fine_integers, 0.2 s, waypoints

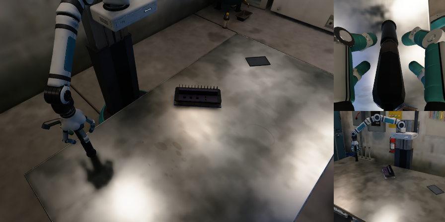R 443 -564 172, -1 2 -100, -27 96 2, 70, tips 0 -43 146, 41 -13 146, 25 35 146, -25 35 147, -40 -13 146. Base. Camera 1103 -699 973, -45 47 -76, 73 68 -1
44260,-56386,17210,4198,-31087,-298,6964,0,-4281,14630,4081,-1331,14648,2514,3490,14643,-2500,3453,14671,-4044,-1301,14626,0,0,0

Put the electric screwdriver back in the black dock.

44289,-56552,19577,4199,-31082,-306,7018,0,-4292,14628,4037,-1332,14644,2488,3503,14571,-2511,3486,14679,-3997,-1346,14591,0,0,-1
